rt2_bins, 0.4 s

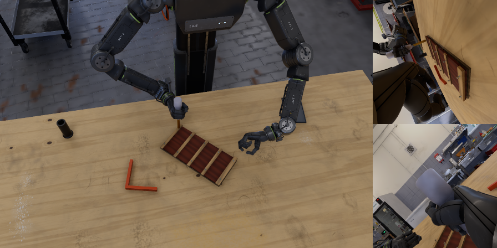R 356 -114 173, 49 87 6, 86 -49 13, 0, tips 30 54 86, 17 31 60, 5 30 60, -7 25 56, -18 24 55. L 542 79 92, 66 -63 -42, 71 70 6, 4, tips 15 -27 90, 15 -52 92, 5 -36 62, -9 -34 56, -18 -33 50. Base. Camera 1075 -266 1200, -54 10 -84, 18 98 1

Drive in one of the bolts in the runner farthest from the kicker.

0 128 127 128 128 128 128 255 128 128 128 128 128 128 128 128 128 128 128 128 128 128 128 128 128 128 128 128 128 241 128 128 128 128 128 128 128 128 128 128 128 128 128 128 128 128 128 128
